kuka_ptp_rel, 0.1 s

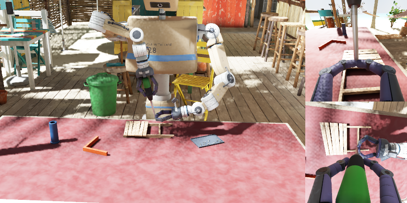R joints 112 10 -109 106 -58 15 98, 347 -53 233, 0 20 -98, 0 98 20, 28, tips 0 -22 146, 0 22 146. L joints 30 20 -49 71 -51 20 102, 349 -24 97, 0 -97 -24, -100 0 0, 0, tips 0 6 129, 0 -6 130. Torso joints 539. Base. Camera 1936 49 828, -93 -5 -37, -5 100 0

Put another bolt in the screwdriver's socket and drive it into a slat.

R: PTP_REL {A1 0.16, A2 -0.05, A3 -0.22, A4 0.02, A5 0.25, A6 0.08, A7 0.07}
R: GRIP(12.9)
L: SET_thumb({thumb_x 0.0, thumb_y 1.6, thumb_z 1.1})
L: SET_index({index_x 0.0, index_y -2.0, index_z 2.0})
